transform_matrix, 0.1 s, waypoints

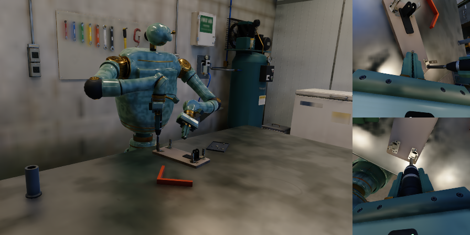R 386 -182 138, 0 0 -100, 71 -70 0, 33. L 439 -54 78, 47 -65 -59, -41 -76 51, 2. Base. Camera 1353 -945 447, -72 66 -21, 67 75 4
right matrix: 0.705 0.710 -0.002 0.386 0.710 -0.705 -0.005 -0.182 -0.005 0.002 -1.000 0.138; gripper: 0.033
left matrix: 0.785 -0.405 0.469 0.439 -0.001 -0.757 -0.654 -0.054 0.620 0.513 -0.594 0.078; gripper: 0.002
base: 0.000 0.000 0.000

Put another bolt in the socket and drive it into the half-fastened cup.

right matrix: 0.700 0.715 -0.004 0.386 0.715 -0.699 0.013 -0.182 0.007 -0.012 -1.000 0.135; gripper: 0.000
left matrix: 0.464 -0.734 0.496 0.436 -0.287 -0.654 -0.699 -0.076 0.838 0.182 -0.514 0.078; gripper: 0.000
base: 0.000 0.001 0.000
